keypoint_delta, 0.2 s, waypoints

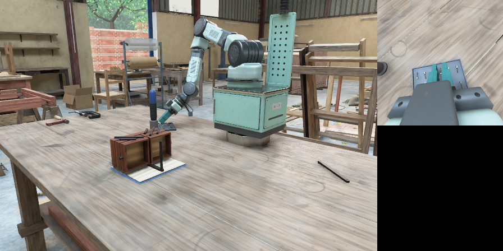R -147 352 1436, -71 70 -10, -14 0 99, 12. Camera 389, 0 26 97, 100 1 0

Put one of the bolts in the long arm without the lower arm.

R507513498488488506490488497
